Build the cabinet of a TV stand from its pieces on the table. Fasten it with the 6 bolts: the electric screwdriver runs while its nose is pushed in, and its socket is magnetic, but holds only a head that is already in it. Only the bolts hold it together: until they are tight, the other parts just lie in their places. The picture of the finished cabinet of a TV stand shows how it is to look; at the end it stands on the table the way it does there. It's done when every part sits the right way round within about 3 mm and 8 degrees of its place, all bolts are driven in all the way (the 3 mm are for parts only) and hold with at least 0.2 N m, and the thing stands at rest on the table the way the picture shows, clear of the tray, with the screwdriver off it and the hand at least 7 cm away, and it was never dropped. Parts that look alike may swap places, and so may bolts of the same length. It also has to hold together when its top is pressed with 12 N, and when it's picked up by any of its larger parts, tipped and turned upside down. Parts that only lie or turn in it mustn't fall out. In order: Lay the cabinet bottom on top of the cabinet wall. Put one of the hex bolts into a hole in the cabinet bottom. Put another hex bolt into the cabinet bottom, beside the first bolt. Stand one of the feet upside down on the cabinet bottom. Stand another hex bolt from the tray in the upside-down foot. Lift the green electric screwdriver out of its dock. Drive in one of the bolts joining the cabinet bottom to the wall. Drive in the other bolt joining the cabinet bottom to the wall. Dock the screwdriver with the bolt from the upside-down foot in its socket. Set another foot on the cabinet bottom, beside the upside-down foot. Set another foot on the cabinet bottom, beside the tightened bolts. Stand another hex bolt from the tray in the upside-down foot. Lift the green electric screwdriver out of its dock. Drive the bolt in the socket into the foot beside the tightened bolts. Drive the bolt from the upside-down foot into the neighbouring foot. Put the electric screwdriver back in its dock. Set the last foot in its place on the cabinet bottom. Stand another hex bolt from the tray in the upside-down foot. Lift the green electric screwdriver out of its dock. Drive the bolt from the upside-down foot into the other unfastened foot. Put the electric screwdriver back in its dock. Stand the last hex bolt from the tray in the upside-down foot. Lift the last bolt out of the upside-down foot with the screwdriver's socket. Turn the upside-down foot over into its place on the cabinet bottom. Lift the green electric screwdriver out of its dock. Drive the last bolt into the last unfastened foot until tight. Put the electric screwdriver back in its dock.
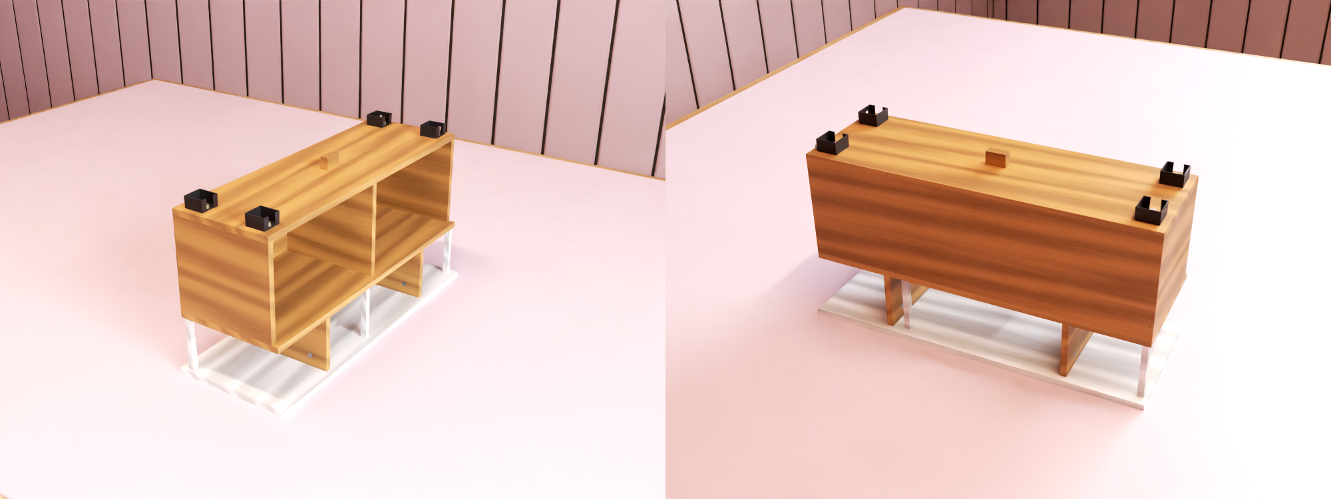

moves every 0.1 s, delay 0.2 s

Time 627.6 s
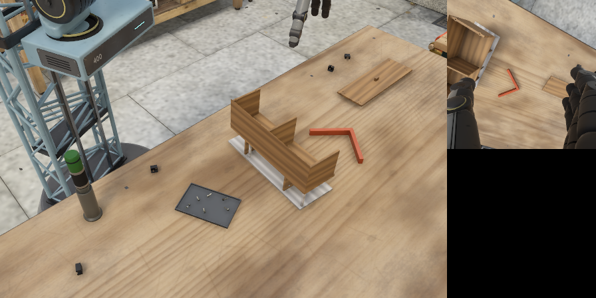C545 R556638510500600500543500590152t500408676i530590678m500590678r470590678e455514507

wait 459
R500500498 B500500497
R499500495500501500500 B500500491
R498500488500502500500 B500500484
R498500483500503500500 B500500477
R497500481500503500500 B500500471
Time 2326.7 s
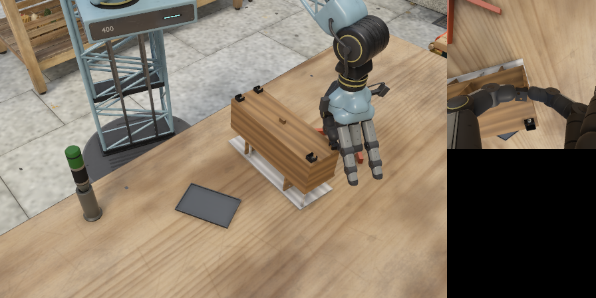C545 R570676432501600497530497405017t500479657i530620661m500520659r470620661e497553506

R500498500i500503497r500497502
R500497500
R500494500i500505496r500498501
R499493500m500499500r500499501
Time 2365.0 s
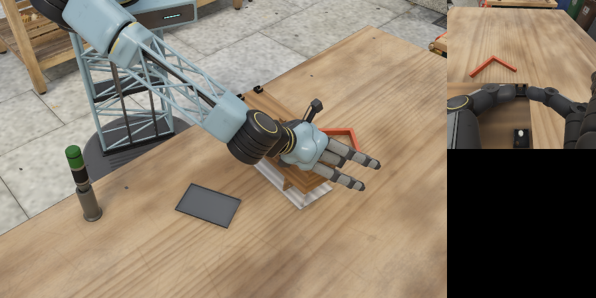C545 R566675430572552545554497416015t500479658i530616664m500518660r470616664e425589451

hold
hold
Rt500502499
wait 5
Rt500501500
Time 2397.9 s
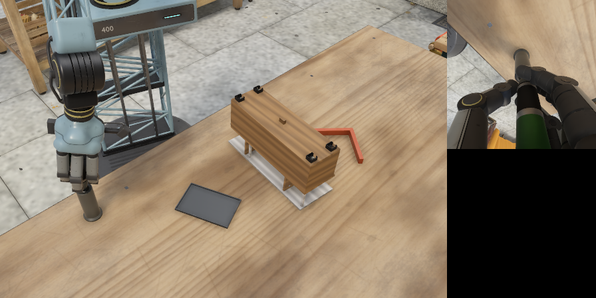C545 R418682414480598492509494401025t500483675i530500674m500532678r470499676e417526492

hold
R500497501m500479493
R500489500
R500478499
R500465499
R500456500
R501452500e493482527
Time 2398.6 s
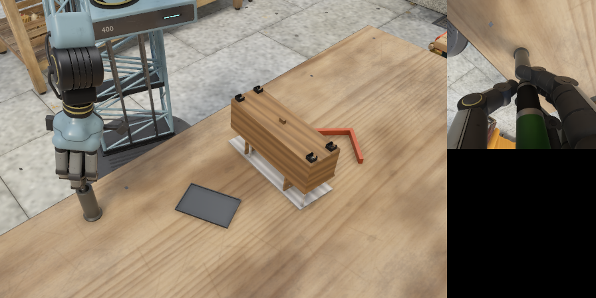C545 R418677414480598492509494401025t500483675i530500674m500532678r470499676e416522496

R505454501
R519463503
R534471505500501500500t500513495r500500501
R546479507500502500500
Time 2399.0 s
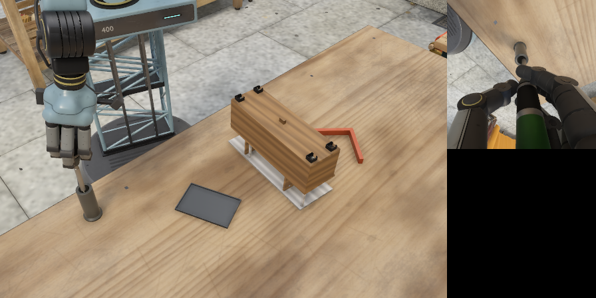C545 R419658414480598492509493401025t500483675i530500674m500532678r470499676e415515507

R549483509501503500500
R550485510501504500500t500514494r500499500
R550487510501505500500
R550489510500505500500e516501500
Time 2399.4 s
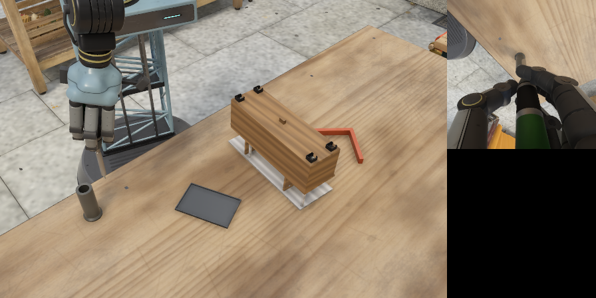C545 R438650417480598493506494400025t500483675i530500674m500531678r470499677e423513510

R550491509500505499500
R551492509500505499500
R552492509501505499500
R551492510501505500500m500479493
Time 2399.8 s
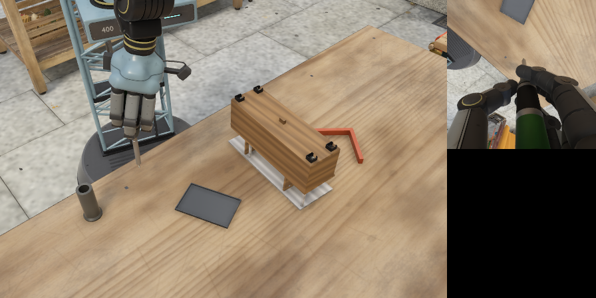C545 R458646421480598494499494400025t500483675i530500674m500531678r470499676e430514510

R550493509500505500500
R551495509500505499500
R553495509500505499500
R553495509500506499500
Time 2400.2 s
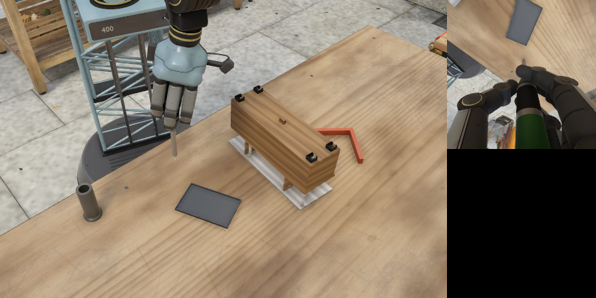C545 R480643424480598496492494401025t500483675i530500674m500531678r470499676e439516509

R553495510500506499500
R552495510500505499500e521512492
R550494510501505499500
R550494510501505499500
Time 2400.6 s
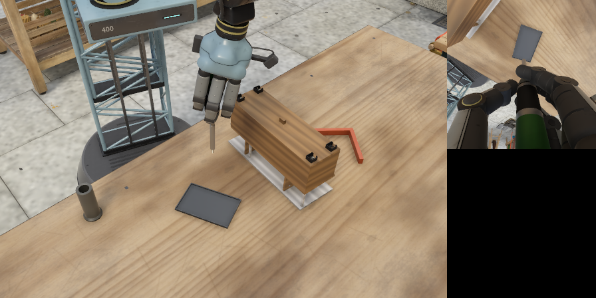C545 R501642428480598498483495402025t500483675i530500674m500531678r470499676e449521506

R550495509500505500500
R551495508500505500500
R550495507500505499500
R550495508500505499500
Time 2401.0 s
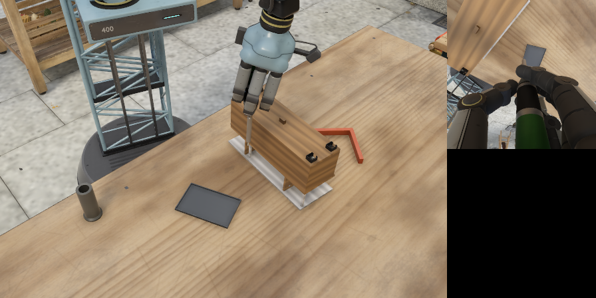C545 R522640432480598500476496403025t500483675i530500674m500531678r470499676e459527504

R551495509500504499500
R551496510500503499500t500514495
R547496509
R537498508
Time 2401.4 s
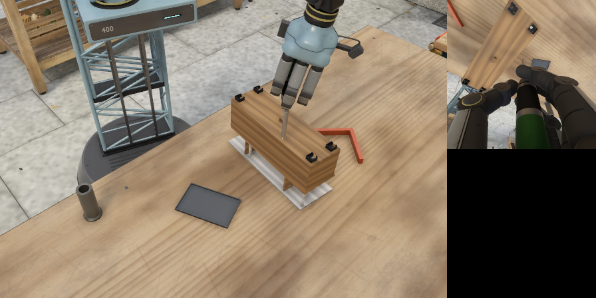C545 R543638435481598502470496405025t500483675i530500674m500531678r470499676e472535502

R526501506t500513495r500495497
R514504503
R505505500500501500500e502505496
R500504500
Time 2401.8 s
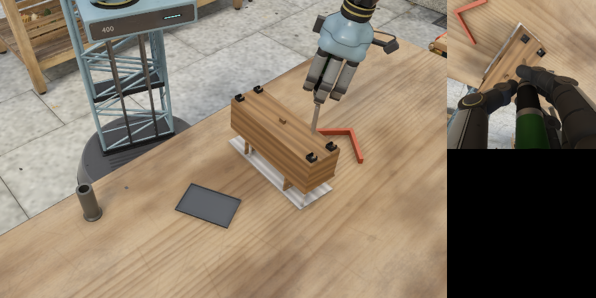C545 R557638437481598502469496405025t500483676i530500674m500531678r470497675e479540501

hold
hold
hold
hold
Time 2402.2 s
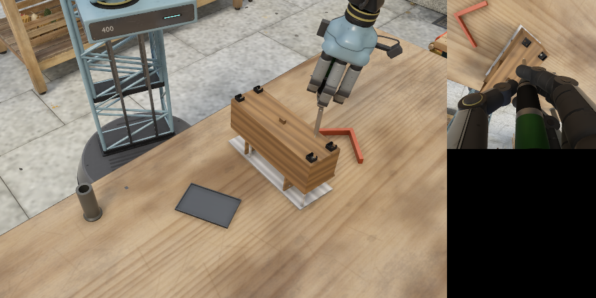C545 R558640438481598502468496405025t500483676i530500674m500531678r470495674e479541500

hold
hold
hold
hold
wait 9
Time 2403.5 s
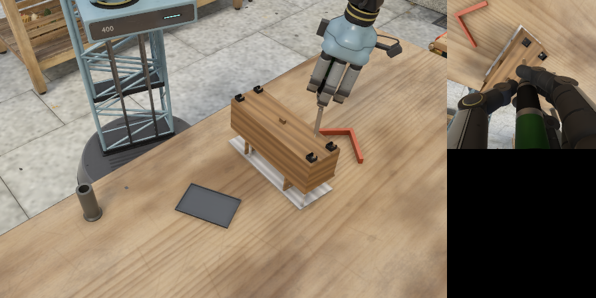C545 R558640437481598502468496405025t500483676i530500674m500531678r470495674e479541500

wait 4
Rr500500501
hold
hold
Rr500499499
hold
hold
hold
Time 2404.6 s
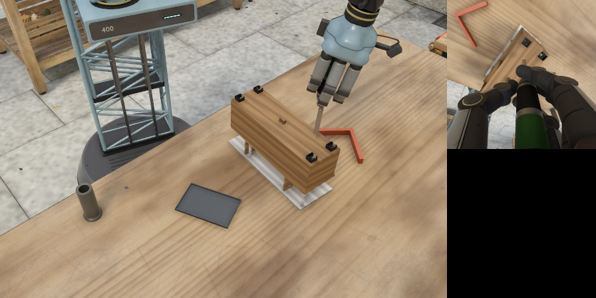C545 R558640437481598502468496405025t500483676i530500674m500531678r470494674e479541500

hold
hold
hold
hold
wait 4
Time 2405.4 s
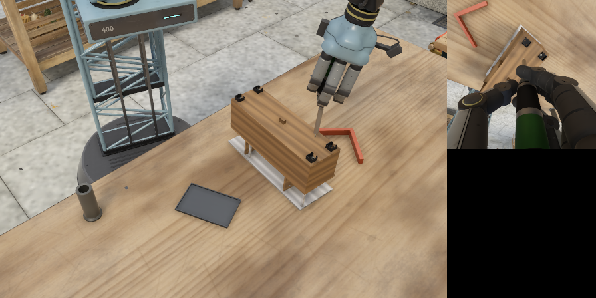C545 R558640437481598502468496405025t500483676i530500674m500531678r470494674e479541500

hold
hold
hold
hold
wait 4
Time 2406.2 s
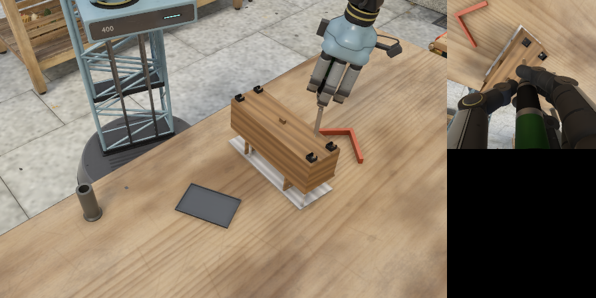C545 R558640437481598502468496405025t500483676i530500674m500531678r470494674e479541500

hold
hold
hold
hold
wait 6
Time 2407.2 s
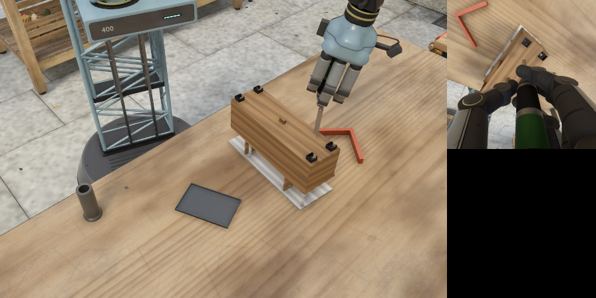C545 R558640437481598502468496405025t500483676i530500674m500531678r470494674e479541500

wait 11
Rr500501500
hold
hold
R500499500
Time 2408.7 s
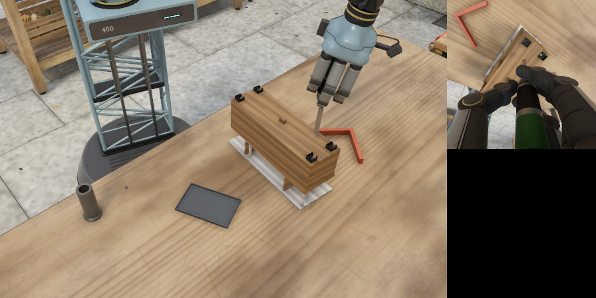C545 R558640437481598502468496405025t500483676i530500674m500531678r470495674e479541500

R500502500r500499500
R500506500
R500508500
R500508500
R500507500
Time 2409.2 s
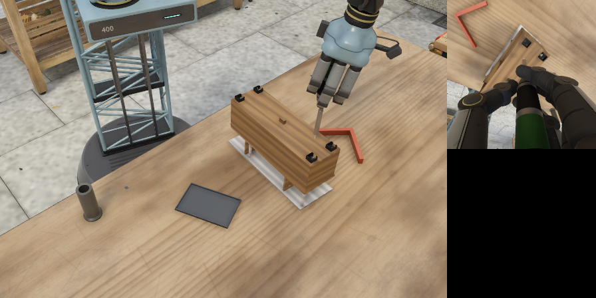C545 R558642437481598503468496405025t500483676i530500674m500531678r470495674e480542500

R499505500
R499502500
hold
hold
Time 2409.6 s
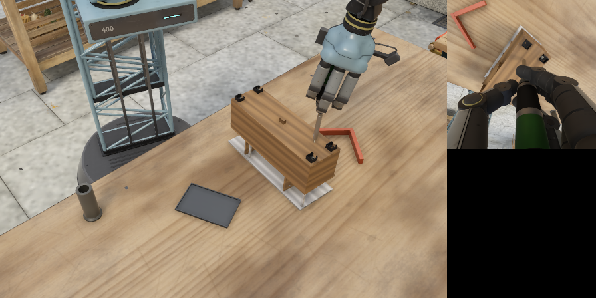C545 R558645437481598502468496405025t500483676i530500674m500531678r470495674e480542500

hold
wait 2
R500499500t500510496i500501501m500484495r500501501
R500500500t500507498i500503502m500487497r500503502
Rt500504498i500504502m500489497r500505502
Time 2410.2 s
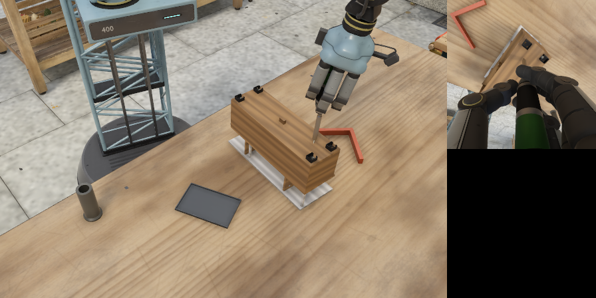C545 R558645437482598502468496405025t500483676i530500674m500532678r470495675e480542500

R499501498t500503499i500505502m500490498
R499503497501500500500t500502499m500491498r500504501
R498504496502500500500t500502499i500504501m500492499r500503501
R498505496502500500500t500501499i500503501m500493499
R499505497m500494499r500502501
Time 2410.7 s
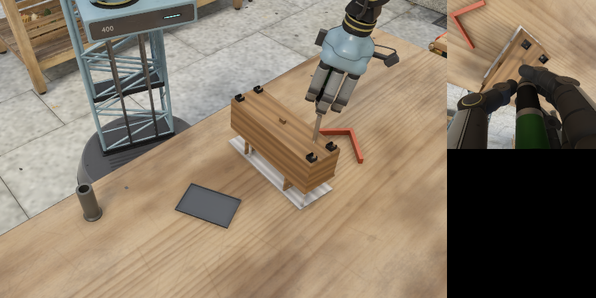C545 R558645437482598503468497405026t500482676i530505676m500531678r470500676e480544498

R500505499
Rt500502500
Rm500495500
Ri500501501
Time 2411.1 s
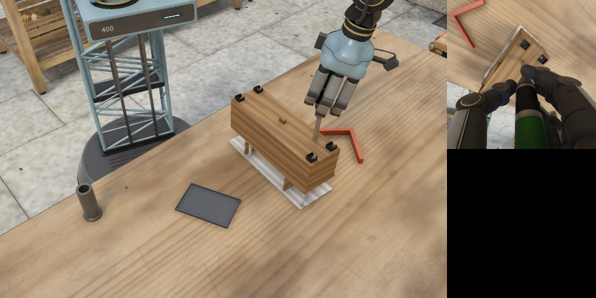C545 R558646436482598504468498405026t500481676i530507677m500530678r470502677e480544498

Rm500496500
Rt500502499
hold
Rt500504498i500498499m500494498r500499499
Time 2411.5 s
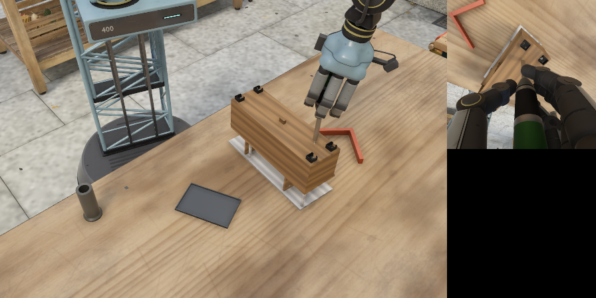C545 R557647436481598504468498405026t500481676i530508678m500530679r470502677e480545498

Rt500511496i500495498m500491497r500496498
R500500500t500517493i500492496m500487496r500493497
Rt500518493i500492497m500486497r500493497
Rt500517493m500485496
Rm500484496r500499500
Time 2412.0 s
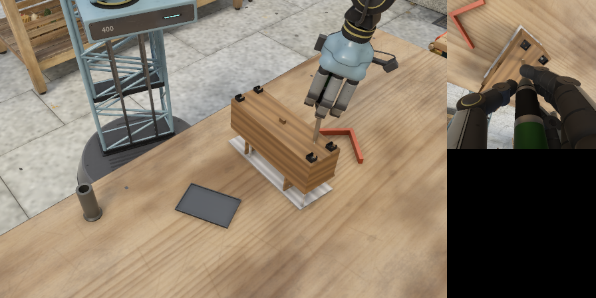C545 R557647436482598504468498405024t500483675i530504676m500530678r470499676e480545498

Rm500482495
hold
hold
hold
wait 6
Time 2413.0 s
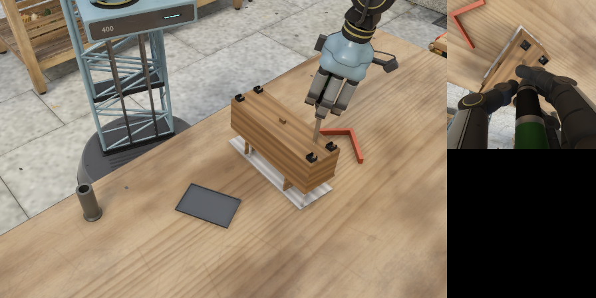C545 R558647436482598505468498405023t500484675i530499674m500530678r470496675e480545497

hold
hold
Rr500501500
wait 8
Rr500500501
